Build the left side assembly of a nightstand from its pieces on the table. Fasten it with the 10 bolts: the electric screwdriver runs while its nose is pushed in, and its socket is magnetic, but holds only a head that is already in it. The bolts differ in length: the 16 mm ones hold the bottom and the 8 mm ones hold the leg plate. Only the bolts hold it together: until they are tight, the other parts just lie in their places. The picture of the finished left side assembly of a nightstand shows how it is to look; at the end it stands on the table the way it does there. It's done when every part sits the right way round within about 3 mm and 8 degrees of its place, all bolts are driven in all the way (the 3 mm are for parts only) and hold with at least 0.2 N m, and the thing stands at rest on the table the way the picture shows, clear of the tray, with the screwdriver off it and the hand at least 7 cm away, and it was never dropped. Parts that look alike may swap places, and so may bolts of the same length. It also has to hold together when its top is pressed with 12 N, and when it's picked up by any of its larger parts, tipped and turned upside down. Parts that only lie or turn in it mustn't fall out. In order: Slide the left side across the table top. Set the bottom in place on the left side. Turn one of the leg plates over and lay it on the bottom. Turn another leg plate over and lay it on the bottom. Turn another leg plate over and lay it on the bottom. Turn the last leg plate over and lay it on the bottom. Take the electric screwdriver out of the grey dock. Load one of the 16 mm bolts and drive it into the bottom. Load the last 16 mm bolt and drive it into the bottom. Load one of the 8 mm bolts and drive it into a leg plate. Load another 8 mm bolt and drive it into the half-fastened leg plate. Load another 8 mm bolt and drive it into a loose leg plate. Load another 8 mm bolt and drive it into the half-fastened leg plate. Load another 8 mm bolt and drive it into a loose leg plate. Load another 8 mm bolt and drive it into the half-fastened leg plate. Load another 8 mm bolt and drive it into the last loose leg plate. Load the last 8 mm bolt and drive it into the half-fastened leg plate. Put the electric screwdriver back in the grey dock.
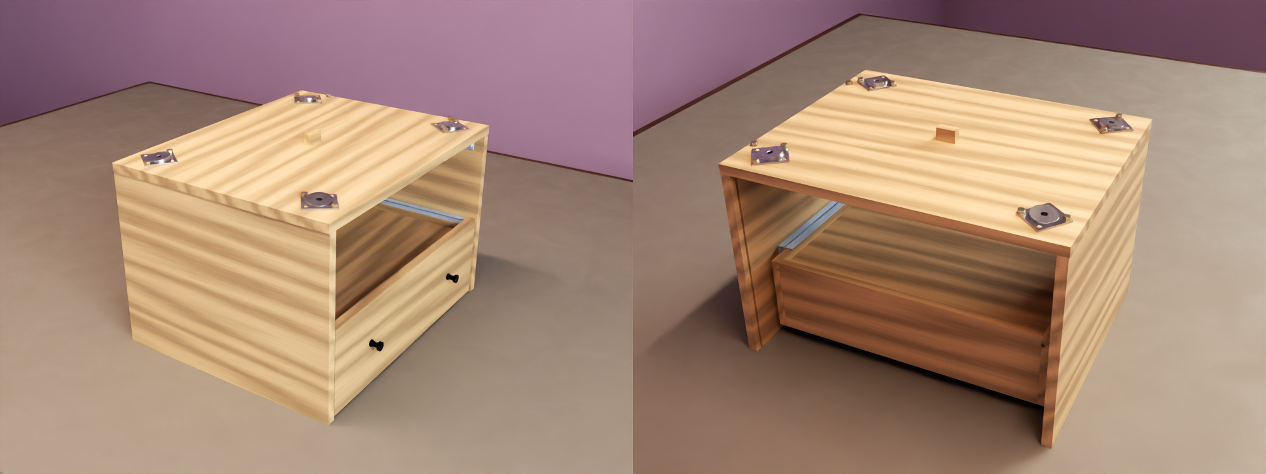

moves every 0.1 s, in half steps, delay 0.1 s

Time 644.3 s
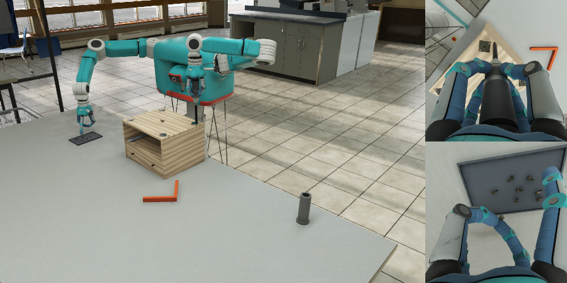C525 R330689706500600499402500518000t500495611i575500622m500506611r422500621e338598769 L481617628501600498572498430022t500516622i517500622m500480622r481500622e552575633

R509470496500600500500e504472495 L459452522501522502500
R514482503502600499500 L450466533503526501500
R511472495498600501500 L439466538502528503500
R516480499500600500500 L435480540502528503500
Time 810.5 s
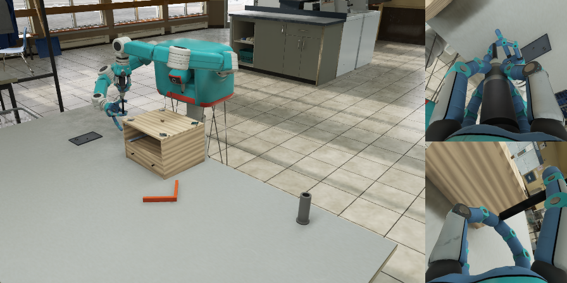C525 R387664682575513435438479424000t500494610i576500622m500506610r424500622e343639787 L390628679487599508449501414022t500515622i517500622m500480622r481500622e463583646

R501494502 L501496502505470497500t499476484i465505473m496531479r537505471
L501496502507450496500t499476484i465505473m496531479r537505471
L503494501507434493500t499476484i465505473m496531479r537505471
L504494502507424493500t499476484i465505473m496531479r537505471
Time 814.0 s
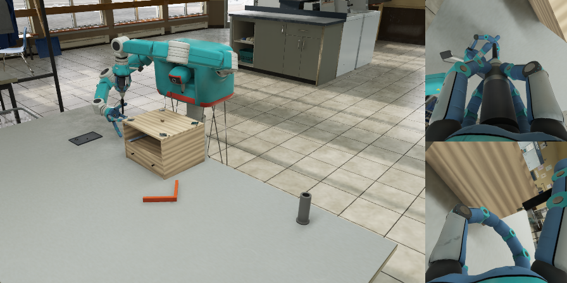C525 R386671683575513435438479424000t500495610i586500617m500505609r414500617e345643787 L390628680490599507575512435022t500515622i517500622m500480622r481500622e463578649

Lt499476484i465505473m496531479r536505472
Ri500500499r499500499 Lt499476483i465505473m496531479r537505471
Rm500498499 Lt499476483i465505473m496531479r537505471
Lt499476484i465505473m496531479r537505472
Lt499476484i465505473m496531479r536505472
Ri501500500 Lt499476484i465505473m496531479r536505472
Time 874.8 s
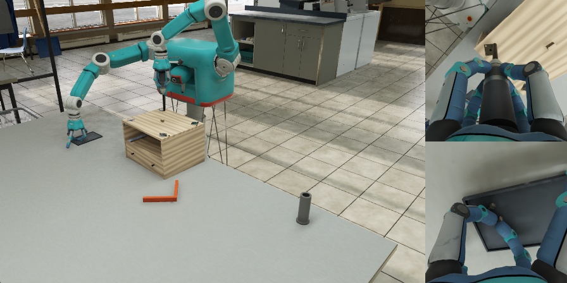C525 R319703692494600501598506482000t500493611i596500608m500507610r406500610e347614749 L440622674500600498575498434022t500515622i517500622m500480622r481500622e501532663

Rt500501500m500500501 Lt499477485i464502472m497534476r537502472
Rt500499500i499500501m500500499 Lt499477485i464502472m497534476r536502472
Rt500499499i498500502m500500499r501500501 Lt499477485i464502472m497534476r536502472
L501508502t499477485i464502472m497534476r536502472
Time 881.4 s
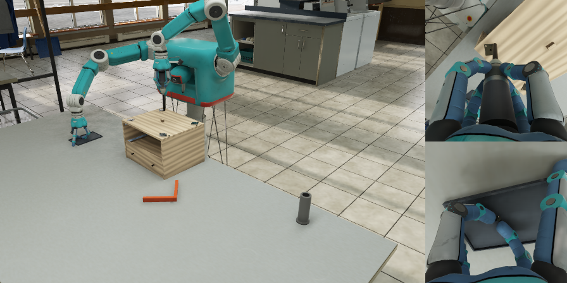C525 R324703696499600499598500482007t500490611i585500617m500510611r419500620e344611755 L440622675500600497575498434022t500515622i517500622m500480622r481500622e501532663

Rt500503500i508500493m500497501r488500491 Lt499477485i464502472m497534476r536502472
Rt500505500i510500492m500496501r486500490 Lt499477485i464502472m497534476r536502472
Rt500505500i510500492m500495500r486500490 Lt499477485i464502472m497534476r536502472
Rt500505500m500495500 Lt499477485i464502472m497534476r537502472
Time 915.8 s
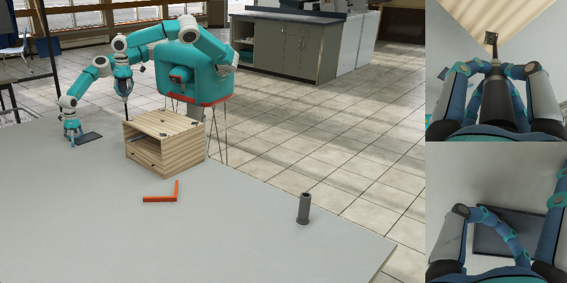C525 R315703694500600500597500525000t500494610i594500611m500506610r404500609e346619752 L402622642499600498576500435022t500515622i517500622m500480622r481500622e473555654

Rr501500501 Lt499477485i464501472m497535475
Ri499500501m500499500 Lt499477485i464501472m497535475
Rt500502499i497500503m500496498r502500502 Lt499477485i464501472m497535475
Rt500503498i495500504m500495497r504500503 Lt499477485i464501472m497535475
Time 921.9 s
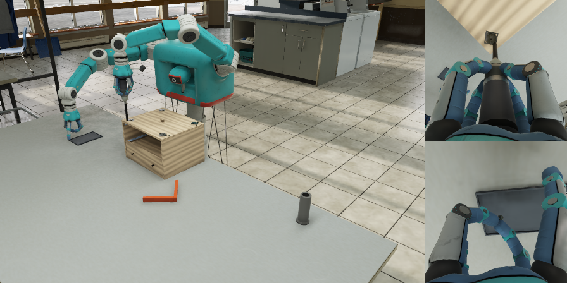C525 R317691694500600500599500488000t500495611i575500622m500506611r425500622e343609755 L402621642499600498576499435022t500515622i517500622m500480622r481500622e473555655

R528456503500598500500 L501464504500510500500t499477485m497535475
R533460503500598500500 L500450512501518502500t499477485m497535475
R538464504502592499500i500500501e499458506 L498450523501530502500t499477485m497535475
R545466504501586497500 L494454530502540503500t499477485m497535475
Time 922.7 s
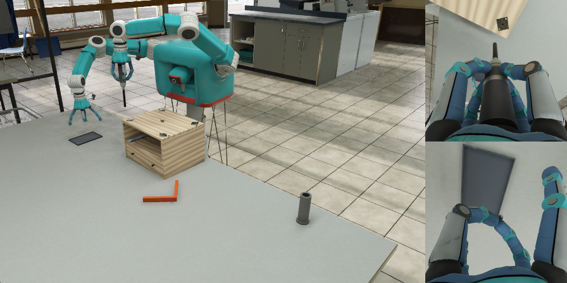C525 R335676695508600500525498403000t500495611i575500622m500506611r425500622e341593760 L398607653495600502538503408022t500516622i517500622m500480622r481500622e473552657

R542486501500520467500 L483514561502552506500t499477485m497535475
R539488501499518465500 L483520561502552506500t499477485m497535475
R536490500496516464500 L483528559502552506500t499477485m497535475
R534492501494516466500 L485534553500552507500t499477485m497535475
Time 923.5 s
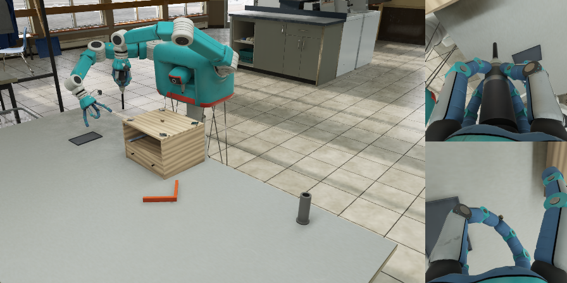C525 R352672694555583486493487401000t500495611i575500622m500506611r425500622e338601767 L391621676490599509462504408022t500516622i517500622m500480622r481500622e468558657

R536494500489518469500 L495530515499522506500t499477485m497534475
R536494500489518469500 L501520509499512503500t499477485m497535475
R536496500488520470500 L503508505t499477485m497535475
R535498499486522471500 L501500502500502500500t499477485m497534475
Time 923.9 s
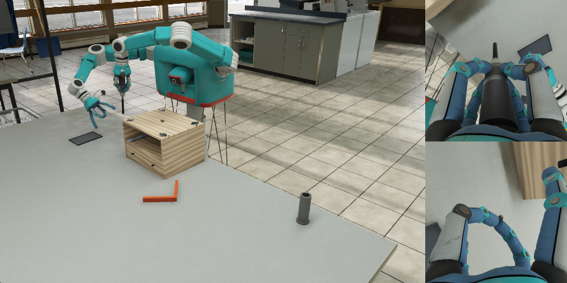C525 R360671694569566472476484404000t500495610i575500622m500506611r425500622e337607774 L390628679488599510449502414022t500516622i517500622m500480622r481500622e466562656

R532498498486524471500 Lt499477485m497534475
R532498498485526474500 Lt499477485m497534475
R531498499485526477500 Lt499477485m497535475
R532498498484524475500 Lt499477485m497534475
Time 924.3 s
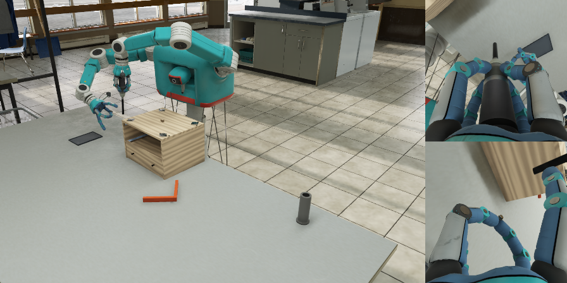C525 R367671692574547452456481413000t500495610i575500622m500506611r425500622e336614782 L390628679488599510449502414022t500516622i517500622m500480622r481500622e465562656

R533500495482520476500 Lt499477485m497534475
R537502490481514474500 Lt499477485m497534475
R542502484480508477500 Lt499477485m497534475
R548502478481502479500 Lt499477485m497534475
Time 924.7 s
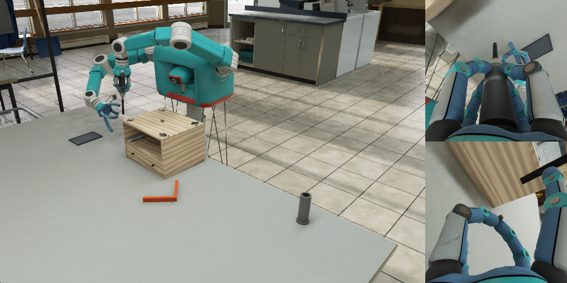C525 R375671690574526437441480422000t500495610i575500622m500506611r425500622e338625789 L390628679488599510449502414022t500516622i517500622m500480622r481500622e465562656

R549502473486500485500 Lt499477485m497534475
R546502472491500489500 Lt499477485m497534475
R533500478 Lt499477485m497534475
R520500487 Lt499477485m497534475
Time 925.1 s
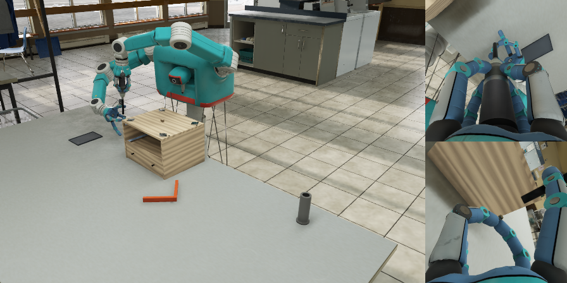C525 R384672685575513435439479424000t500495610i575500622m500506611r425500622e341635786 L390628679488599510449502414022t500516622i517500622m500480622r481500622e465562656

R508498495 Lt499477485m497534475
Lt499477485m497534475
Lt499477485m497534475
Lt499477485m497534475
Lt499477485m497534475
Lt499477485m497534475
Lt499477485m497534475
Lt499477485m497534475
Lt499477485m497534475
Lt499477485m497534475
Lt499477485m497534475
Lt499477485m497534475
Lt499477485m497534475
Lt499477485m497534475
Lt499477485m497534475
Lt499477485m497534475
R503494501 Lt499477485m497534475
R503486501 Lt499477485m497534475
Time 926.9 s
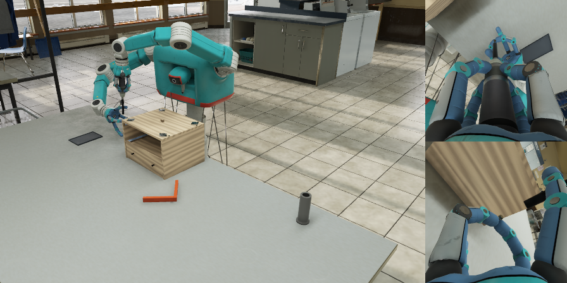C525 R386672683575512435438479424000t500495610i575500622m500506611r425500622e342637784 L390628679488599510449502414022t500516622i517500622m500480622r481500622e465562656

R503476501 Lt499477485m497534475
R503468498 Lt499477485m497534475
R503468498 Lt499477485m497534475
R503476501 Lt499477485m497534475
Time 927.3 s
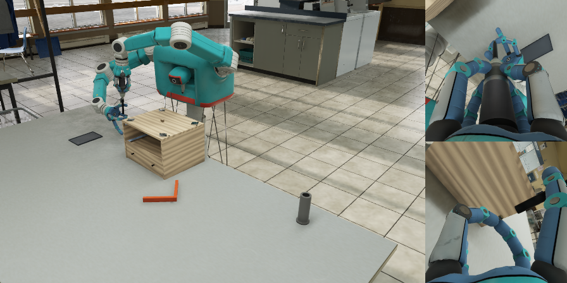C525 R386669683575512435438479424000t500495610i575500622m500506611r425500622e341634784 L390628679488599510449502414022t500516622i517500622m500480622r481500622e465562656

R503484501 Lt499477485m497534475
R503490501 Lt499477485m497534475
Lt499477485m497534475
R501496502 Lt499477485m497534475
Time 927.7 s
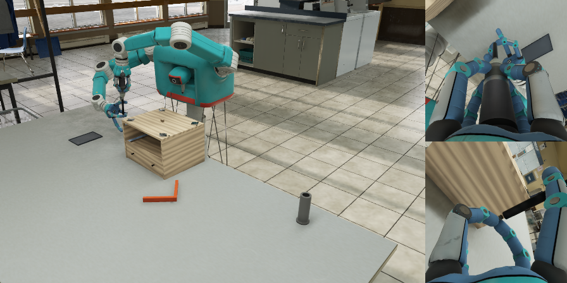C525 R387665682575512435438479424000t500495610i575500622m500506611r425500622e340633784 L390628679488599510449502414022t500516622i517500622m500480622r481500622e465562656

Lt499477485m497534475
Lt499477485m497534475
Lt499477485m497534475
Lt499477485m497534475
Lt499477485m497534475
Lt499477485m497534475
Lt499477485m497534475
R503492501 Lt499477485m497534475
R503490501 Lt499477485m497534475
R503490501 Lt499477485m497534475
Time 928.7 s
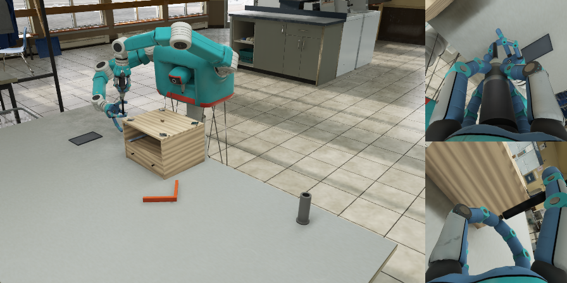C525 R387665682575512435438479424000t500495610i575500622m500506611r425500622e340632784 L390628679488599510449502414022t500516622i517500622m500480622r481500622e465562656

R502492499 Lt499477484m497534475
R502492499 Lt499477484m497534475
R502492499 Lt499477485m497534475
R500492500 Lm497534475
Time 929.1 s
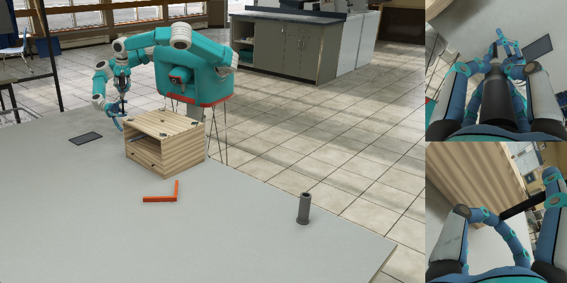C525 R387664682575512435438479424000t500495611i575500622m500506611r425500622e340632784 L390628679488599510449502414022t500516622i517500622m500480622r481500622e466562656

R500492500 L502496503500498500500m497534475
L502496503502482499500t499477484m497534475
L502496503505464497500t499477484m497534475
L502496503507444496500t499477484m497534475
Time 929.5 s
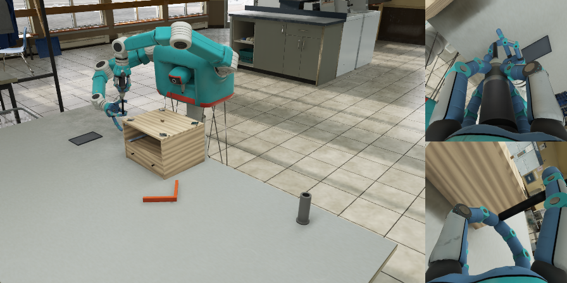C525 R387664682575512435438479424000t500495611i575500622m500506611r425500622e340632784 L390628679488599509451502413022t500516622i517500622m500480622r481500622e466561657

R503494501 L504496502506430494500t499477484m497534475e500476519
L504496502507424493500m497534475
Rt500504497m500495497 L502498503508422495500t499477485m497534475
L502500503508422495500t499477485m497534475
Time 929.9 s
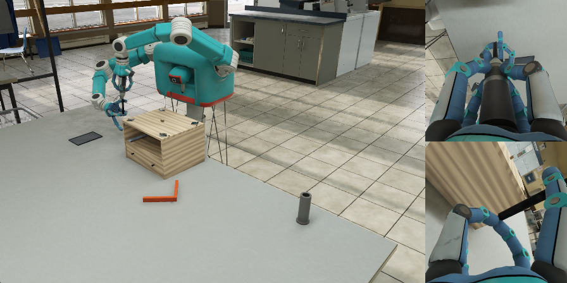C525 R387663682575512435438479424000t500495611i575500622m500504609r425500622e340631784 L390628679488599508493507400022t500516622i517500622m500480622r481500622e466557660

L501496504510424493500m497534475
R501494502i501500500m500496497r499500500 L501494504508428495500m497534475
Rm500495497 L501494502506434494500m497534475
L501494502505450497500m497534475
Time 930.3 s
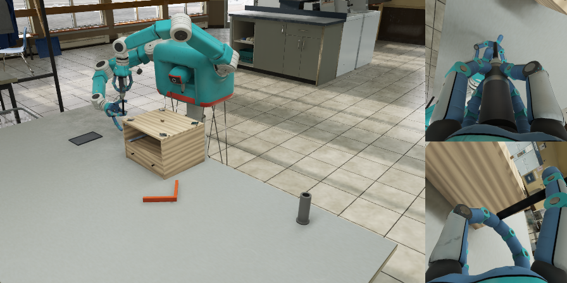C525 R387663682575512435438479424000t500496610i575500622m500504610r425500622e340631784 L391629679489599508549512414022t500516622i517500622m500480622r481500622e465554665

R503494501r501500500 L501496502503468498500m497534475
Ri499500500 L501496502502484499500m497534475
Rt500504498 Lm497534475
Lm497534475
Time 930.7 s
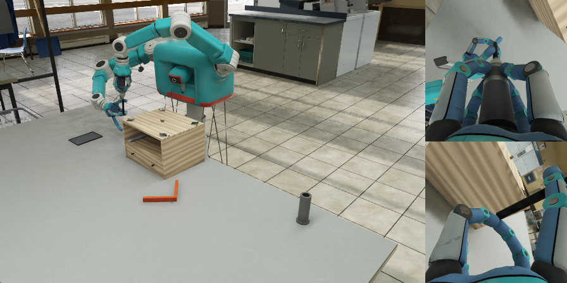C525 R387663681575512435438479424000t500496610i576500622m500504610r425500622e340631784 L391628679490599507575512435022t500516622i517500622m500480622r481500622e465553667

Lm497534475
Rm500494496 Lm497534475
Lm497534475
Lm497534475
R503496501 Lm497534475
R501498502 L501496502499506503500m497534475
L501496502498532504500t499477484m497534475
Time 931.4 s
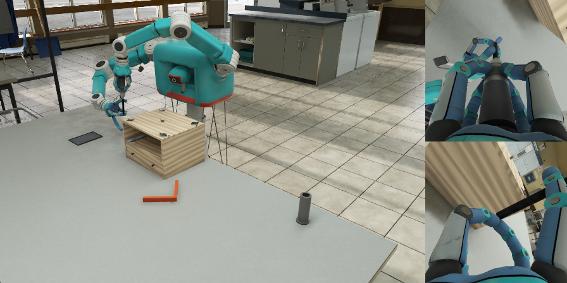C525 R387663682575512435438479424000t500496610i575500622m500504610r425500621e340631784 L391628679490599507575512435022t500516622i517500622m500480622r481500622e465553667

L500496500495560508500m497534475
R503496501 L500496500494578509500t499477485m497534475
L500494500492588510500m497534475
L500494500492590510500m497534475
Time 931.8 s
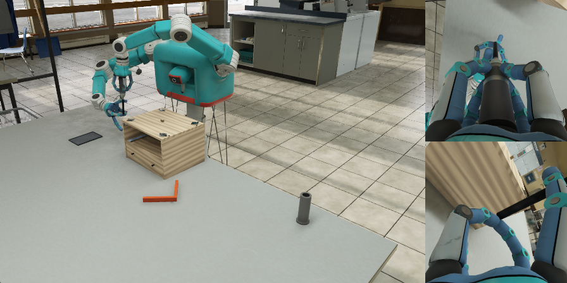C525 R387663682575512435438479424000t500496610i575500622m500504610r425500621e340631784 L390628679489599508537511408022t500516622i517500622m500480622r481500622e465555663

L500496500491590508500m497534475
L498496501492592510500m497534475
L498496501492588510500m497534475
Rt500504497 L500494500494568509500t499477485m497534475
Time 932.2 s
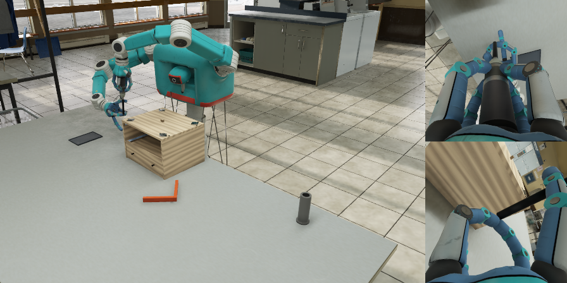C525 R387663682575512435438479424000t500496610i575500622m500504610r425500621e340631784 L390628679489599509477507403022t500516622i517500622m500480622r481500622e465560658

R503494501 L501494502494546506500t499477485m497534475r537500470
L501496502498524504500t499477485m497534475
Lt499477485m497534475
L501496502t499477485m497534475
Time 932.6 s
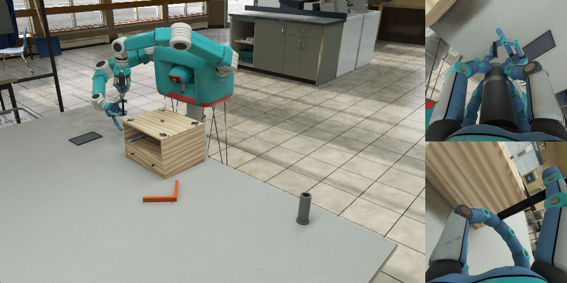C525 R387663682575512435438479424000t500496610i575500622m500504610r425500621e340631784 L390628679489599510443502418022t500516622i517500622m500480622r481500622e465563655

Lt499477485m497535475
Lt499477485m497534475
Lt499477485m497534475
Lt499477485m497534475
R503498501 Lt499477485m497534475
R501500502 Lt499477485m497534475
R501506502 Lt499477485m497534475
R499514503 Lt499477485m497534475
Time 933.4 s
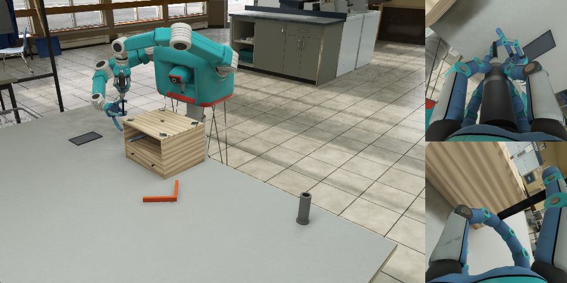C525 R387664682575512435438479424000t500496610i575500622m500504610r425500621e340631784 L390628679489599510443502418022t500516622i517500622m500480622r481500622e465563655

R499524503 Lt499477485m497534475
R501494502 L501496502500500500500t499477485m497534475
R503482501 Lt499477485m497534475r537500471
Lt499477485m497534475
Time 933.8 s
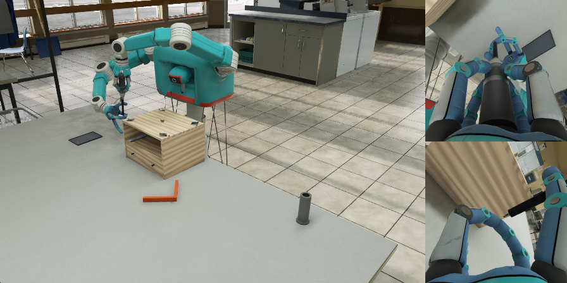C525 R387666682575512436439479424000t500496610i575500622m500504610r425500621e341633784 L390629679489599510443502418022t500516622i517500622m500480622r481500622e465563655

Lt499477485m497534475
Lt499477485m497534475r537500470
R501494502 Lt499477485m497534475
Lt499477485m497534475r537500471
R501496502 Lt499477485m497534475
R501506502 Lt499477485m497534475
R501518504 Lt499477485m497534475
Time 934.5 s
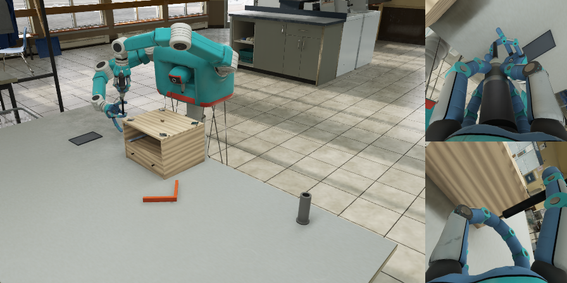C525 R387665682575512435438479424000t500496610i575500622m500504610r425500621e341632784 L390628679489599510443502418022t500516622i517500622m500480622r481500622e465563655

R499526506 Lt499477485m497534475
R498524504 Lt499477485m497534475
R499512503 Lt499477485m497534475
Lt499477485m497534475
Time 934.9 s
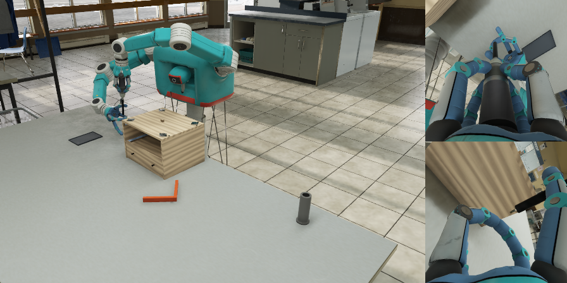C525 R386671682575512435438479424000t500496610i575500622m500504610r425500621e342635783 L390629679489599510443502418022t500516622i517500622m500480622r481500622e465563655

Lt499477485m497534475
Lt499477485m497534475
Lt499477485m497534475
Lt499477485m497534475
Lt499477485m497534475r537500470
Lt499477485m497534475
Lt499477485m497534475
Lt499477485m497534475r537500471
Lt499477485m497534475
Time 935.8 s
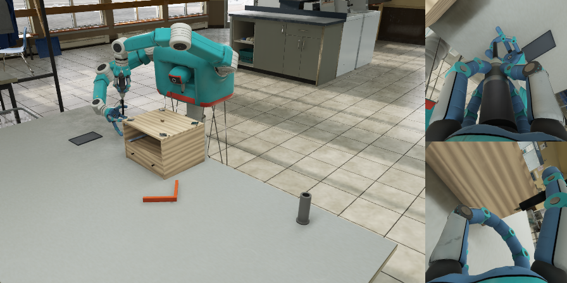C525 R386671682575512435438479424000t500496610i575500622m500504610r425500621e342636783 L390629679489599510443502418022t500516622i517500622m500480622r481500622e465563655

Lt499477485m497534475
Lt499477485m497534475r537500470
Lt499477485m497534475
Lt499477485m497534475
Lt499477485m497534475r537500471
Lt499477485m497534475
Lt499477485m497534475
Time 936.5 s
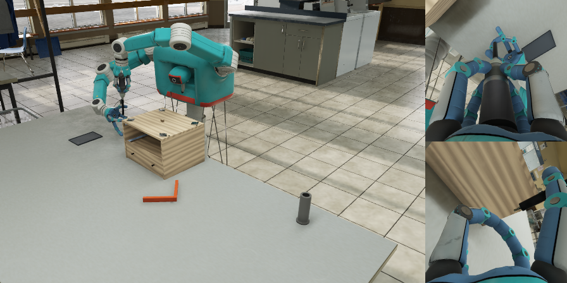C525 R386671682575512435438479424000t500496610i575500622m500504610r425500621e342636783 L390629679489599510443502418022t500516622i517500622m500480622r481500622e465563655

Lt499477485m497534475r537500470
Lt499477485m497534475
R498496504 Lt499477485m497534475
R494492509 Lt499477485m497534475
R485486517t500503497i502500499m500495496r498500500 L503494501t499477485m497534475
R473478527498500501500t500499499i509500495m500499498r492500496 L503492501t499477485m497534475
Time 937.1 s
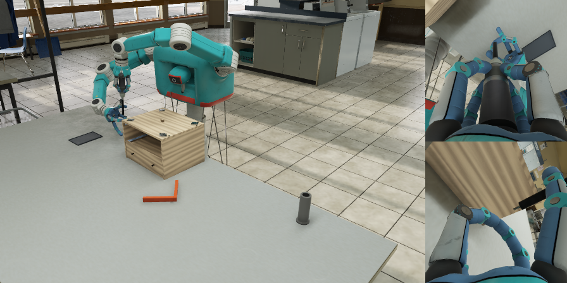C525 R385671683575512435438479424000t500496610i575500622m500504610r425500621e342635784 L390629679489599510443502418022t500516622i517500622m500480622r481500622e465563655

R461472535494498509500t500493500i517500490m500507500r485500492 L506486494t499477485m497534475
R454466542488496522500t500491501m500509501r485500490 L512476485499500498500t499477485m497534475
R452464543480492539500i510500493r489500492 L520464475496500498500t499477485m497534475
R456462543473486554500i507500494 L526454466495500496500t499477485m497534475
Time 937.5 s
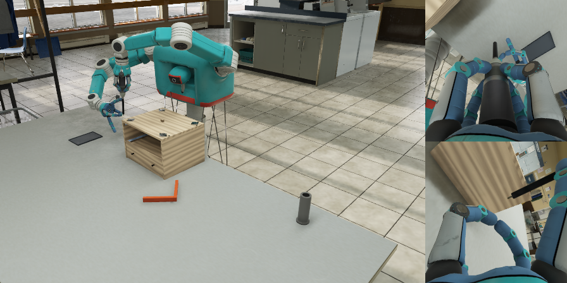C525 R377666690575515436441471425004t500491610i589500614m500508610r411500614e339629791 L391627677489599510443502418022t500516622i517500622m500480622r481500622e467562655

R460462538465480563500i505500496 L530448459495500496500t499477485m497534475
R467466534462476570500 L531450453497500495500t499477485m497534475
R472466530462470573500 L532450450497500495500t499477485m497534475
R472466530463466575500 L534452449495500496500t499477485m497534475
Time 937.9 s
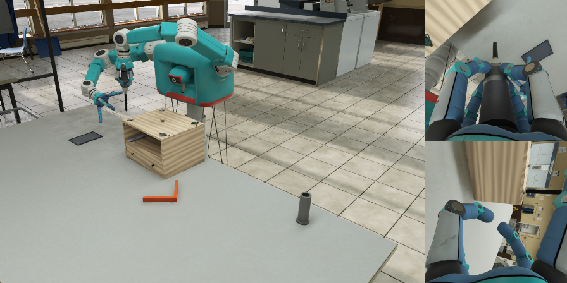C525 R368659698572534440474432431012t500487611i596500608m500512611r410500614e337617799 L397617668492599507443501418022t500516622i517500622m500480622r481500622e472558652

R472466530463462572500 L535462448495500496500t499477485m497534475
R472466530467456570500 L537476447494500494500t499477485m497534475
R472466530470452567500 L532494450t499477485m497534475
R474466529472450566500 L527512461497500495500t499477485m497534475
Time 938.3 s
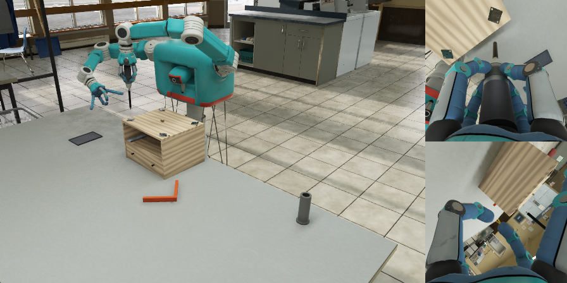C525 R362653705564556447534418454012t500487611i596500608m500513611r410500614e336607803 L404610656496600503443500418022t500516622i517500622m500480622r481500622e479555648

R474466529474446562500 L520524472t499477485m497534475r537500471
R472466530477440560500 L512526485498500497500t499477485m497534475
R471466529479436559500 L506522494t499477485m497534475
R474466529482434557500 L503512501t499477485m497534475
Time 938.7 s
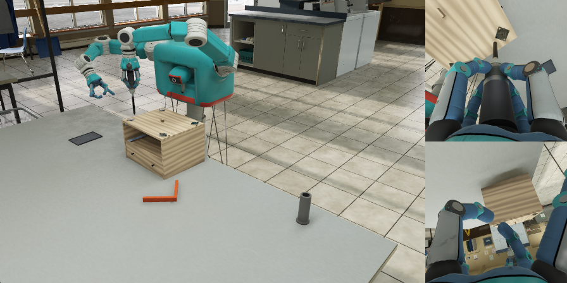C525 R355647712551575458581441494012t500487611i596500608m500513611r410500614e337600806 L409615649498600501443500418022t500516622i517500622m500480622r481500622e482557645

R475466531485432553500 L503502501t499477485m497534475
R475466531488430551500 Lt499477485m497534475
R475468531491426549500 Lt499477485m497534475
R475468531496424545500 Lt499477485m497534475
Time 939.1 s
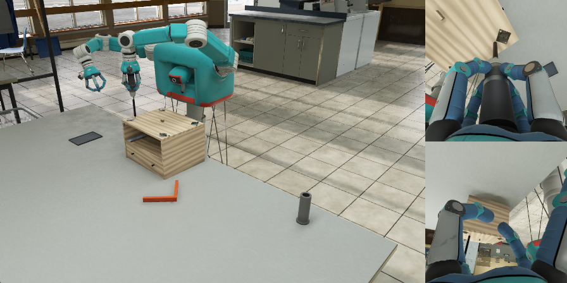C525 R349642717538587469589475538012t500487611i596500608m500513611r410500614e337595806 L409618649499600501443500418022t500516622i517500622m500480622r481500622e482558644

R473470532499422542500 Lt499477485m497534475
R473474532504420538500 Lt499477485m497534475
R473478535507420536500 Lt499477485m497534475
R469486537509422532500 Lt499477485m497534475
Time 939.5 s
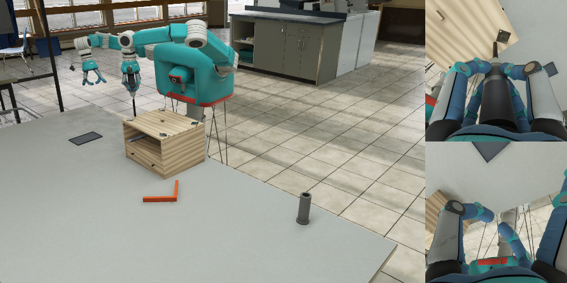C525 R342635725518597486550503586012t500487611i596500608m500513611r410500614e338592805 L409618649499600501443500418022t500516622i517500622m500480622r481500622e482558644

R469498537509432525500 Lt499477485m497534475
R471510533509446518500 Lt499477485m497534475r537500470
R479518526508464512500 Lt499477485m497534475
R488518518504482507500 Lt499477485m497534475
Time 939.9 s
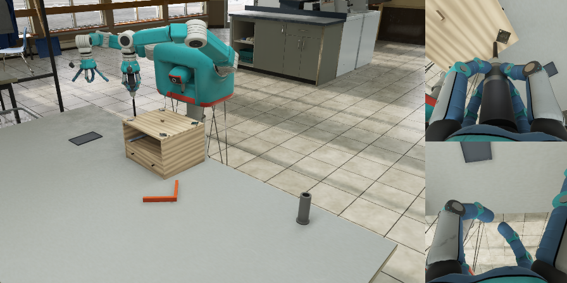C525 R335635733503600498501502600012t500487611i596500608m500513611r410500614e338591806 L409618649499600501443500418022t500516622i517500622m500480622r481500622e482558644

R495510510502492503500 Lt499477485m497534475
R499502506 Lt499477485m497534475
Lt499477485i464500473m497534475
Lt499477485m497534475
